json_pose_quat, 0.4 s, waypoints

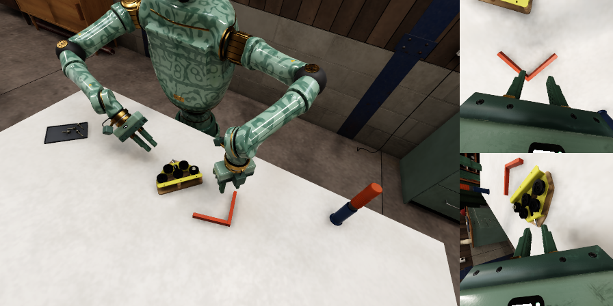R 469 96 91, -6 76 -65, 55 -52 -66, 22. L 497 435 133, 0 0 -100, -76 65 0, 43. Base. Camera 852 522 711, -63 -19 -75, -44 89 14
{"right": {"position": [0.469, 0.096, 0.091], "rotation": [0.410, -0.865, -0.273, -0.096], "gripper": 0.022}, "left": {"position": [0.497, 0.435, 0.133], "rotation": [0.000, -0.418, 0.908, -0.001], "gripper": 0.043}, "base": [0.000, 0.000, 0.000]}

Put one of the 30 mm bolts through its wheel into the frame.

{"right": {"position": [0.478, 0.032, 0.088], "rotation": [0.368, -0.926, -0.083, -0.014]}}
